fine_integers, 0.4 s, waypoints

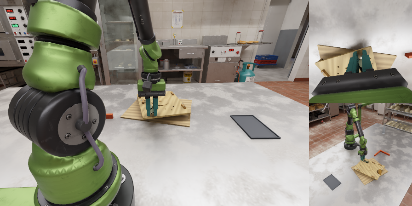R 309 -124 50, 0 0 -100, -4 100 0, 15. Camera -174 -122 314, 90 -2 -43, -3 -100 -1
30873,-12438,4970,-675,31391,63,1464

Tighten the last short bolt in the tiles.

30886,-12294,5071,-566,31403,67,964
